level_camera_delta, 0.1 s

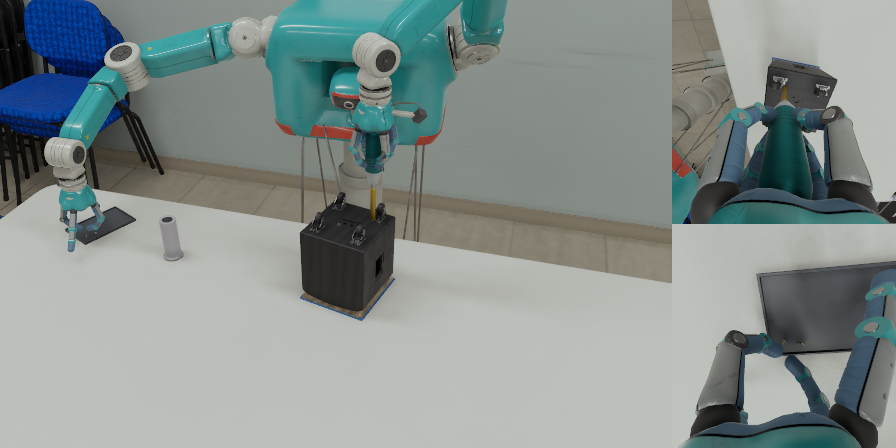R -631 907 1368, 0 100 0, 100 0 -2, 8, tips 0 -11 111, 96 0 109, 0 11 111, -94 0 111. L 69 616 1175, 0 100 0, 44 0 -90, 26, tips 0 20 122, 20 0 122, 0 -20 122, -21 0 122. Base. Camera 1693, -1 55 84, 100 1 0

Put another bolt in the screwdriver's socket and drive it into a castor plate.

R500500500500500500501t500500500i500500500m500500500r497500497 L501505500500500500485t500470479i458503462m502541466r540503467 B500500500
